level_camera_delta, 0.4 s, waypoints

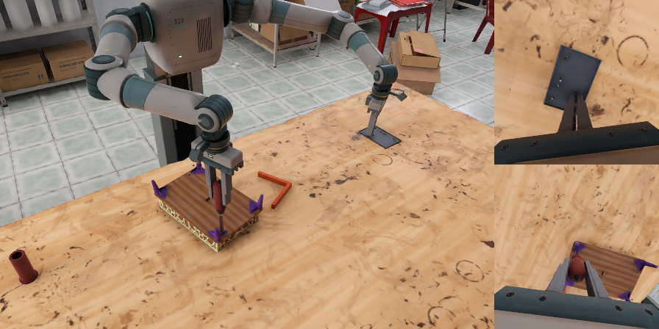R -74 722 784, 1 100 1, -81 0 59, 35. L 509 907 1379, -3 100 1, -47 0 -88, 4. Base. Camera 1684, 0 62 79, 100 0 0

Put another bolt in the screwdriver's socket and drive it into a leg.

R500505500501500500465 L501503500500500500503 B500500500
